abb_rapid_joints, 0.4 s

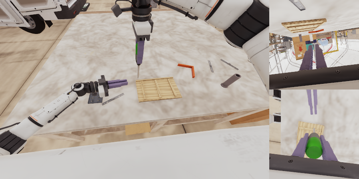R joints 99 16 -84 72 -84 100 -35, 527 -70 275, 0 1 -100, 100 4 0, 38. L joints 32 38 -51 86 -52 39 -88, 510 13 114, 26 -95 -20, 97 26 2, 9. Torso joints 363. Base. Camera 141 -7 561, 56 -6 -82, -11 -99 0
T_ROB_R: MoveAbsJ [98.9,16.1,-83.9,72.2,-84.4,100.3,-34.9], vmax, fine, tool0;
T_ROB_R: g_MoveTo 37.9;
T_ROB_L: MoveAbsJ [31.6,37.6,-51.5,86.2,-52.1,38.9,-87.8], vmax, fine, tool0;
T_ROB_L: g_MoveTo 9.5;
Set_torso [363.4];
Set_base [0.0,0.0,0.0];

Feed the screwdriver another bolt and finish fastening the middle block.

T_ROB_R: MoveAbsJ [95.4,26.0,-85.1,76.4,-86.7,98.0,-41.2], vmax, fine, tool0;
T_ROB_R: g_MoveTo 27.9;
T_ROB_L: MoveAbsJ [54.3,52.0,-71.9,96.6,-78.1,45.5,-52.8], vmax, fine, tool0;
T_ROB_L: g_MoveTo 9.7;
